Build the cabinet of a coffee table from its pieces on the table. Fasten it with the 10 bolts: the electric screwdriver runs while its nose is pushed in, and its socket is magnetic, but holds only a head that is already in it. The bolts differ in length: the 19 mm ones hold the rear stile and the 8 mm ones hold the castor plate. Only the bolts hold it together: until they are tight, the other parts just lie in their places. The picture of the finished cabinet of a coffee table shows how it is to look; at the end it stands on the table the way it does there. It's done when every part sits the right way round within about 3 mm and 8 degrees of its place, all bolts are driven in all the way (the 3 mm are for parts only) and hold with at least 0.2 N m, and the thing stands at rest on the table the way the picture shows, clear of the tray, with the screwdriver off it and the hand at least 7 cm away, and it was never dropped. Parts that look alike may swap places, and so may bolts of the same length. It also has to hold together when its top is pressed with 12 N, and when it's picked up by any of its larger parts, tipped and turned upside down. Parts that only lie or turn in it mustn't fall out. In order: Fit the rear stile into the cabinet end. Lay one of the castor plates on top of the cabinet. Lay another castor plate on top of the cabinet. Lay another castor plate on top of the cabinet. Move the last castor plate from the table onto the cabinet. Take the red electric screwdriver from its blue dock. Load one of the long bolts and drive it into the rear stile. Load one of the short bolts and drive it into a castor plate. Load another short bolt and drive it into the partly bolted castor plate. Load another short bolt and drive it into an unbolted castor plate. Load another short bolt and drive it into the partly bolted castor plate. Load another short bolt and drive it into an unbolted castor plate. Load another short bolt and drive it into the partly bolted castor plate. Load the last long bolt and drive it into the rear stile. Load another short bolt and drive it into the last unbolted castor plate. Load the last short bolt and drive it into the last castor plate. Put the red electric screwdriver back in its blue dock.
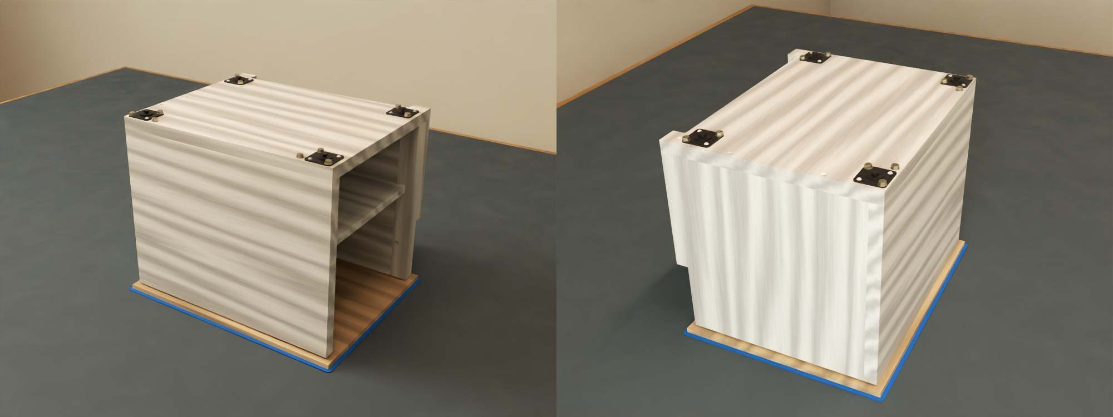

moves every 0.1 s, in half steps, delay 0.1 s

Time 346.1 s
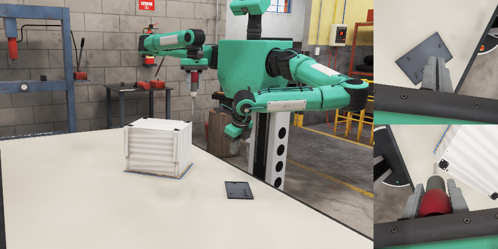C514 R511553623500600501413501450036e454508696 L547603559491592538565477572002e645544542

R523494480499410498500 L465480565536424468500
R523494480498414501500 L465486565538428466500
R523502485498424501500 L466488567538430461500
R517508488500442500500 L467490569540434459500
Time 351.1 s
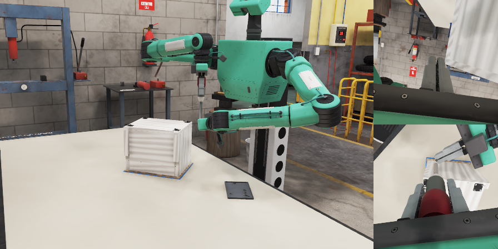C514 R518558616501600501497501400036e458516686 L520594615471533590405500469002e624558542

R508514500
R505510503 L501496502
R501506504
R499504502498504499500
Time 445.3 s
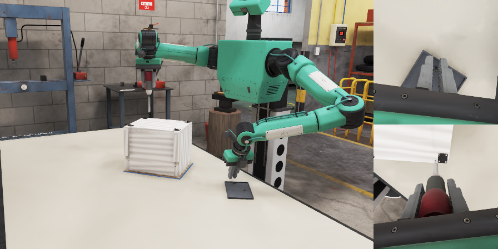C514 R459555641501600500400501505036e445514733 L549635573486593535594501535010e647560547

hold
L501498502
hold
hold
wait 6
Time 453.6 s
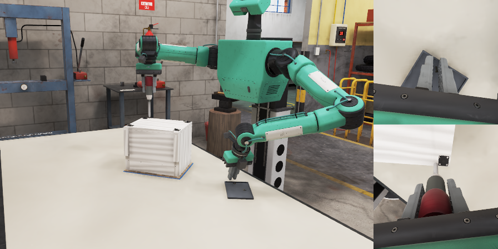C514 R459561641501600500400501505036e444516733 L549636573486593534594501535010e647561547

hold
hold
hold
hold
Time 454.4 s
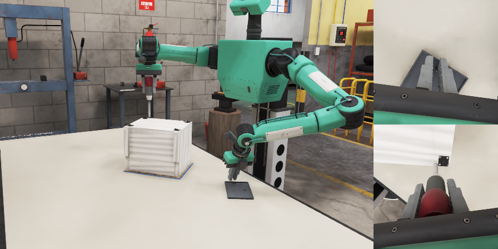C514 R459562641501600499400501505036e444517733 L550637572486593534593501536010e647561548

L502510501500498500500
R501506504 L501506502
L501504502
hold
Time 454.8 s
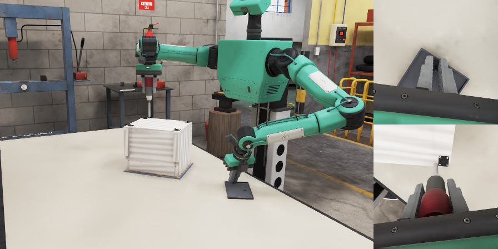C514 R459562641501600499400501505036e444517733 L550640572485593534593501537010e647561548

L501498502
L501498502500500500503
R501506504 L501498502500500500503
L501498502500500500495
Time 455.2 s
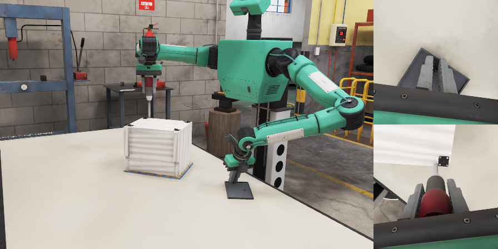C514 R459562641501600499400501505036e444517733 L550640572485593535593501537012e647562548

hold
hold
hold
R501506504
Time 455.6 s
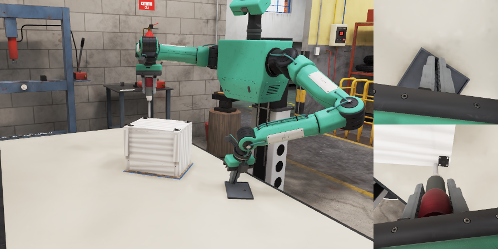C514 R459562641500600499400501505036e444517733 L550640572485593535593501537005e647561548

hold
hold
hold
L502498499
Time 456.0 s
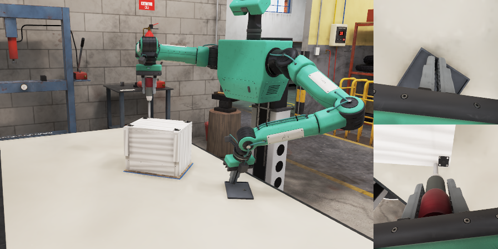C514 R459562641500600499400501505036e444517733 L550640572485593535593501537005e647562548

R501506504 L503498497498500499500
L503496495
L501498496498500499500
L501500496495500497500
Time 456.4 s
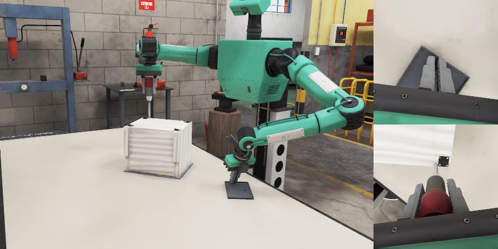C514 R459562641500600499400500505036e444517733 L551640571486593534593501537005e647561548

R501506504 L501500498493500498500
L504498499491500497500
L504498499486500496500
L502500499483500493500
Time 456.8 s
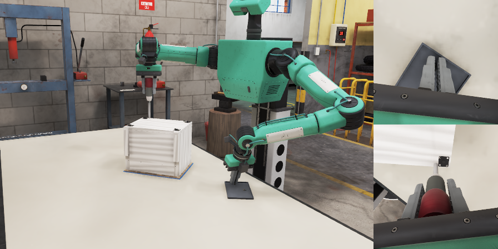C514 R459562641500600500400501505036e444517733 L551640570488595529593501537005e647561548

L501500498479500492500
R501506504 L503502497476500491500
L504502499478500490500
L502502501481500493500
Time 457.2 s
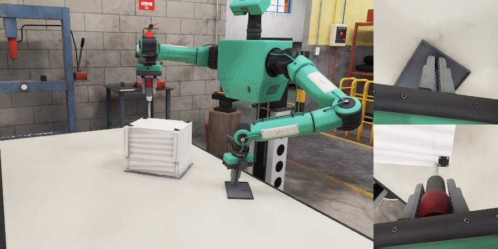C514 R459562641501600499400501505036e444517733 L552640569493599515593501537005e644562547

L500502500488500495500
hold
hold
L501500502500500500495
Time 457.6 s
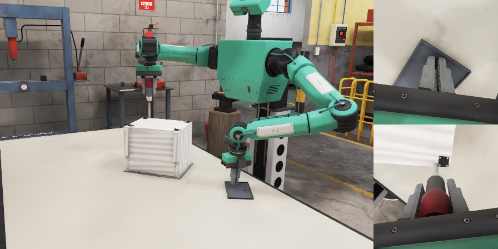C514 R459563641500600499400500505036e444517733 L552641569497600506593500537005e642564547

R501506504 Le494496495
hold
hold
hold
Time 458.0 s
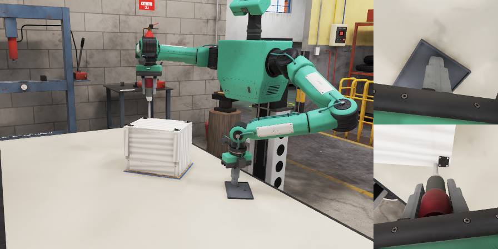C514 R459563641500600499400500505036e444517733 L552641569497600506593500537000e641563547

hold
hold
L501496502
R503506503 L501488502
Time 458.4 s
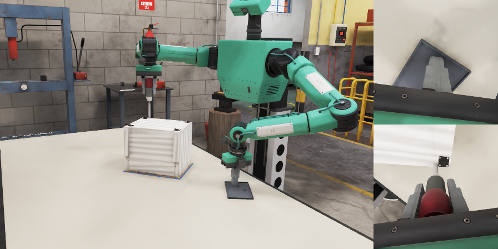C514 R459563641500600499400501505036e444517733 L552641569497600506593500537000e642563547

L501476502
L501468502
R501504504 L500472500
L500480500
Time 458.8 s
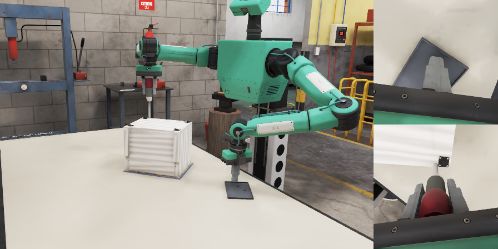C514 R459563641500600499400500505036e444517733 L552637569497600506593500537000e642561546

R501506504 L501490502
hold
hold
hold
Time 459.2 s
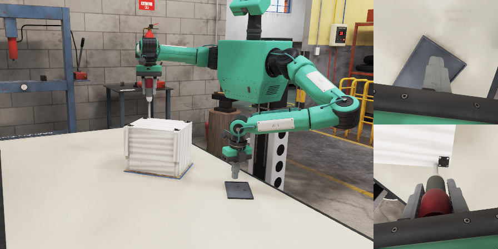C514 R459563641500600499400500505036e444517733 L552635569497600506593500537000e642560546

hold
R501506504
hold
hold
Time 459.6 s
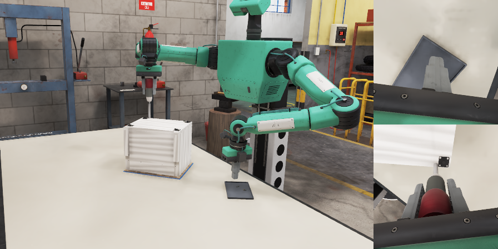C514 R459563641500600499400500504036e444517733 L552635569497600506593500537000e642560546

hold
hold
hold
hold
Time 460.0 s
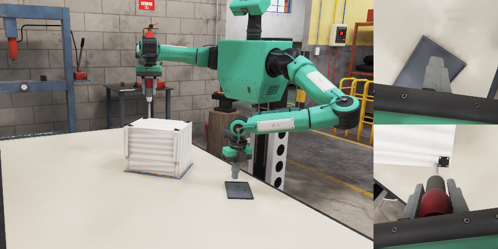C514 R459563641500600499400500505036e444518733 L552635569497600506593500537000e642560546

hold
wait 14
R501502504 L501498502498500501514
R503492503 L501498502498500501512
R503478503
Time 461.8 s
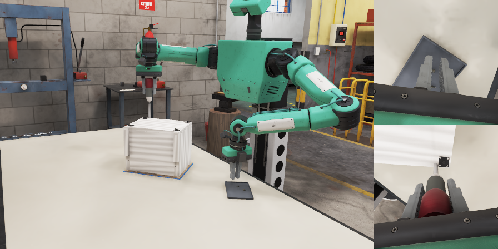C514 R459563641500600499400500505036e444517733 L552635569497600506593501537013e642560546

R503464503
R505454503
R504464501
R502478501
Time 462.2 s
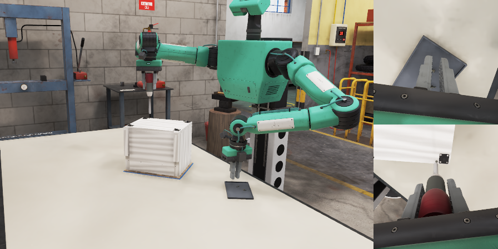C514 R460556641501600500400501505036e445514733 L552635569497600506593501537012e642560546

R499490502
hold
hold
hold
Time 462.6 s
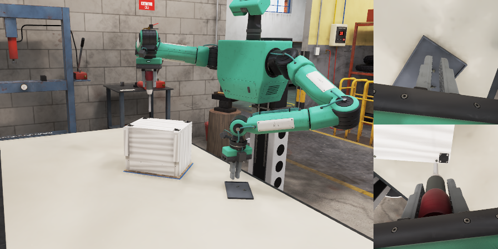C514 R459555641501600500400501505036e445514733 L552635569497600506593501537012e642560546

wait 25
L501498502500500500503
L500498500500494500500
L499498498500486500495
L501500496500472500500
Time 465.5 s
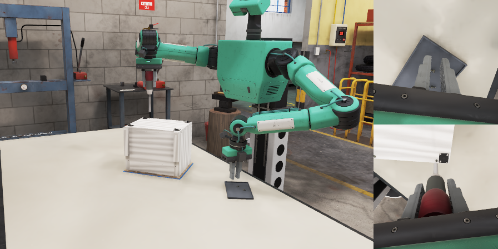C514 R459555641501600500400501505036e445514733 L552635569497600506592500539015e642560546

L502500493499458498500
L501500491498442499500
L501500489498430499500
L501500489498422499500
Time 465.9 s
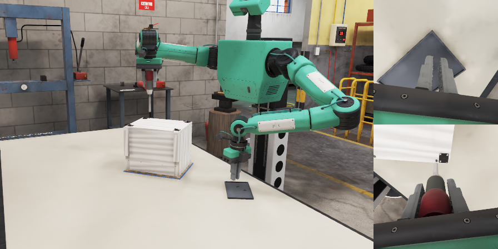C514 R459555641501600500400501505036e445514733 L552635567496600504572500570010e644562547

L501502489498420501500
L501502489498418501500
L502500487500418500500
L500500487501422502500
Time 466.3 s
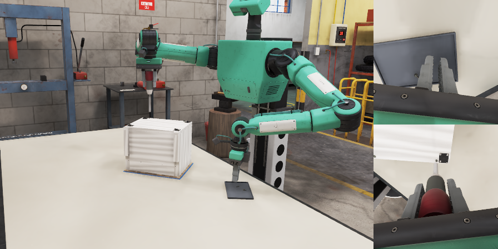C514 R459555641501600500400501505036e445514733 L552636564495600500520501598010e645564548

L500502487499428502500
L501504491499438502500
L500502494501452502500e498504501
L501502498501468502500
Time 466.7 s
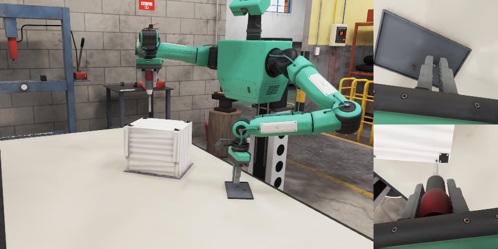C514 R459555641501600500400501505036e445514733 L552637561494600497470501596010e646566549

L501500498500482500500
hold
hold
hold
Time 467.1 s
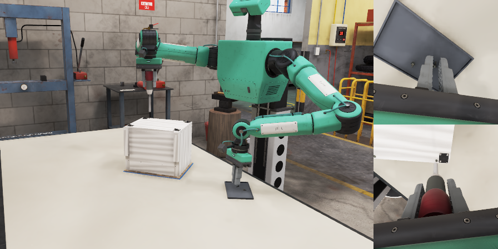C514 R459555641501600500400501505036e445514733 L552637560494600497459501591010e646566549

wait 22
L501502502
L501508502
L501512504
L501512504498502501500
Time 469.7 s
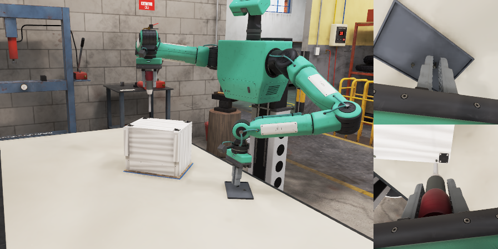C514 R459555641501600500400501505036e445514733 L552638560494600497460501591010e646566549

L501510504
L501506502
L501502502
hold
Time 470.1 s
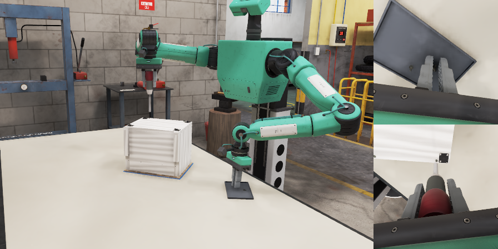C514 R459555641501600500400501505036e445514733 L552641560494600496460501592010e646567550

L502498501500500500497
L502498501
hold
hold
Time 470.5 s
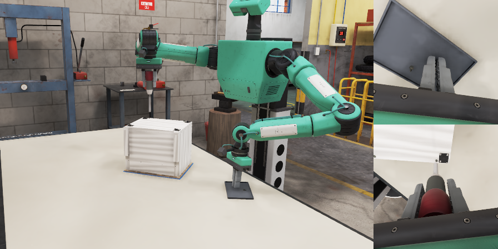C514 R459555641501600500400501505036e445514733 L552641560494600496460501592004e646567550

hold
L501498504
hold
L504498505
hold
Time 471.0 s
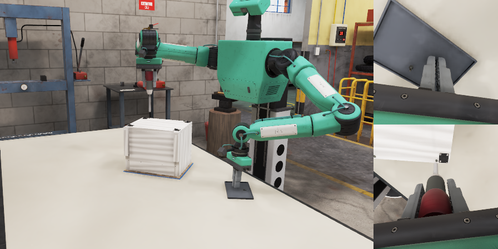C514 R459555641501600500400501505036e445514733 L552641561494600496460501592004e646567550

L505500503
L502502501
L502502501
L501500502500500500495
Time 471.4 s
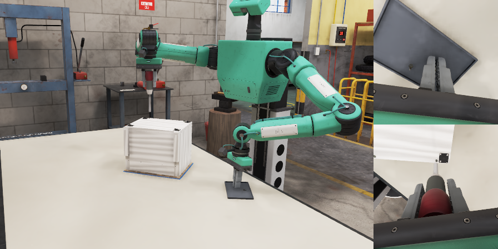C514 R459555641501600500400501505036e445514733 L553641561494600496460501592004e646567550

L501502502
hold
hold
hold
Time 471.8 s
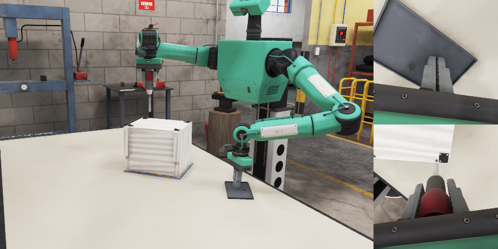C514 R459555641501600500400501505036e445514732 L553641561494600496460501592002e646567550

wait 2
L501496502
L502490499
L502480499
L501470502
L501472504
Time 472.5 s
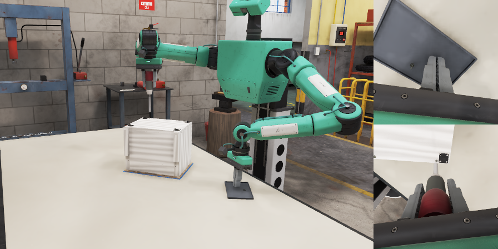C514 R459555641501600500400501505036e445514732 L553639561494600496460501592002e647566549

L501478502
L500486500
hold
hold
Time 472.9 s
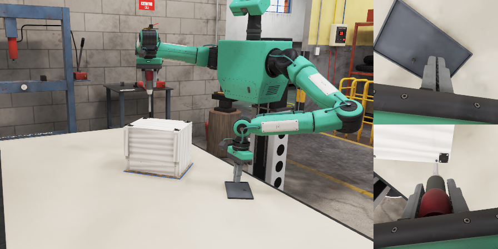C514 R459555641501600500400501505036e445514733 L553635561494600496460501592002e647565549

hold
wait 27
R504496501 L501496504501498502500
R511496496500502500500 L501486504503494503500
R521496494500506500500 L499474502507490504500
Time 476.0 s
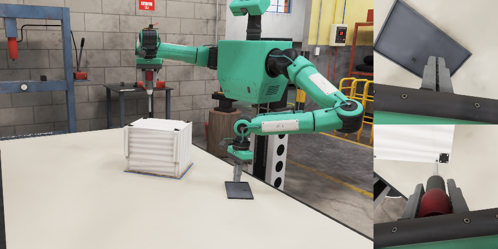C514 R460555641501600500400501505036e445514732 L553634561493600497459500591002e647565549

R538496486500510500500 L499456502512482507500
R552494480500512500500 L499438504517474509500
R569492473500516500500 L499420504524466511500
R582492467498520501500 L496410507531460512500
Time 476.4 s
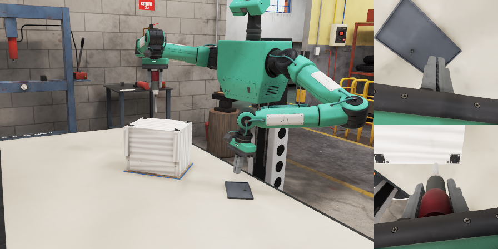C514 R471554636501600500401501515036e445512725 L552621562486599508443486581002e652558548

R588492465498522501500 L491412517536456510500
R591494464500522500500 L484418530540452509500
R590494466500522500500 L473432542544452506500
R590494466500522500500 L464448555547452502500
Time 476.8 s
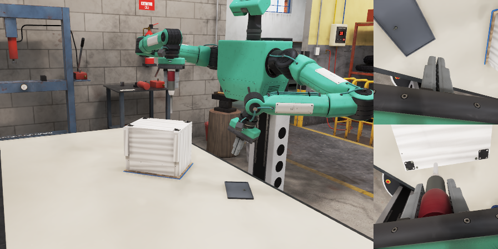C514 R490553628500600500405500531036e449510711 L548605567474592529422462549002e656553548

R590494466499522498500 L457466572551450501500e488516502
R589496469499522498500 L452480584554450498500
R585496472498520501500 L450488591559452495500
R578500474498518501500 L449492593560456492500
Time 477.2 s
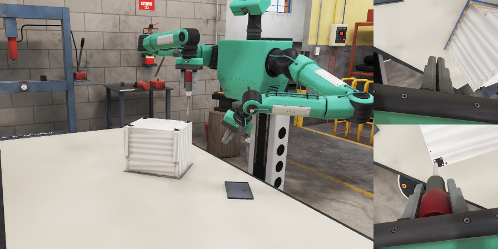C514 R509553621501600500411501546036e454507696 L538600583460577550411454500002e653558549

R562506477500516500500 L449494593562460490500
R545514484499512498500 L449494593562464485500
R529518491 L448490591562466483500
R515516500500502500500 L450484584560472484500
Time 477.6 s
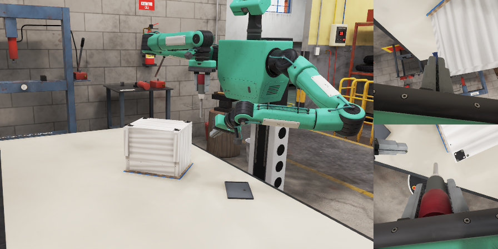C514 R519556617501600500415501553036e458506688 L528598600451556567413469462002e648568551

R505510503500502500500 L461482571550478485500
R503506503 L471482557540484488500
R502502501 L483484541527490492500
L491488524515494495500
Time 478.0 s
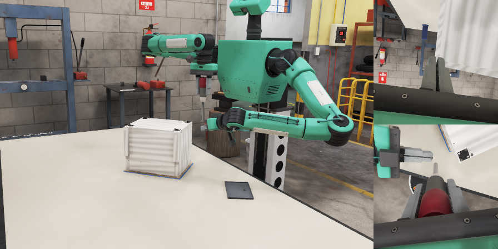C514 R520558617501600500416501554036e459508687 L520595614445536575419497442002e642580556

L497492511508498498500
hold
hold
hold
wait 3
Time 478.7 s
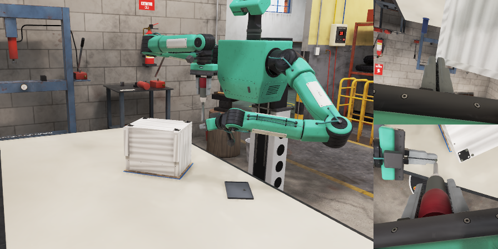C514 R520558617501600500416501554036e459508687 L519594615444533576419500441002e641581557

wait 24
R499500502
R493506498
R491510497
R496510499
R499508502
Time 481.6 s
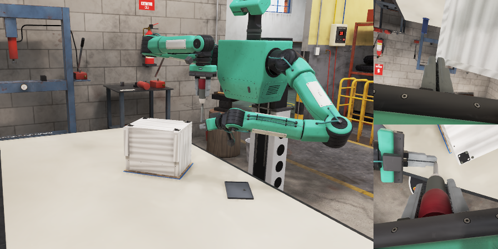C514 R519560616501600500416501554036e459510687 L519594615444533576419500441002e641581557

R501506504
R501504504500488500500
R501500504501466502500
R499496502501448502500
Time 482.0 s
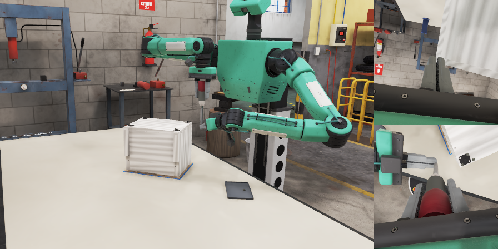C514 R519562616501600500414501551036e459510687 L520594615444533576419499441002e641581557

R499496502500438500500
R499498504500436500500
R501498504498434501500
R501496504499434502500
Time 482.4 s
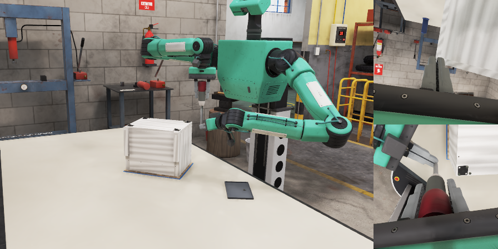C514 R519562615501600500401501511036e458512686 L519594615444533576419500441002e641581557

R501496504499434502500
R501496504500436500500
R501498502500436500500
R501498502500436500500
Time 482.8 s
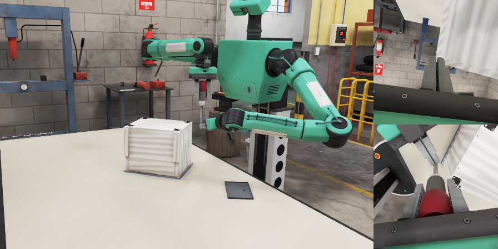C514 R519562615501600500409501458036e458515686 L519594615444533576419499441001e641581557

R501496502498434501500
R501496504498456501500
R501498504498492501500
R501500502500512500500
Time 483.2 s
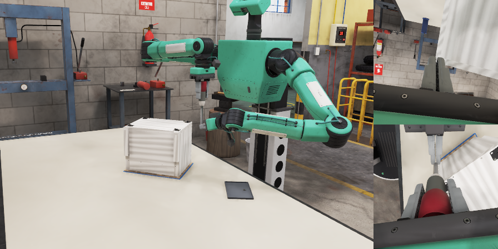C514 R519562615500600500431500427036e458516686 L519594615444533576419500441001e641581557

R501498502500510500500
hold
hold
hold
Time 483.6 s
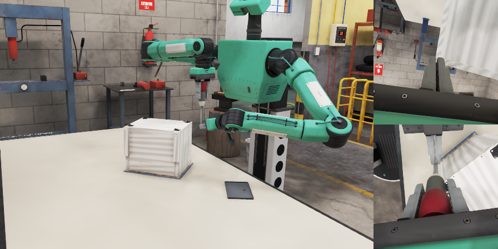C514 R519562615500600500427500432036e458515686 L519594615444534576419500441002e641581557

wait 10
L499498504500500500514
L499498504500500500508
hold
L501498502
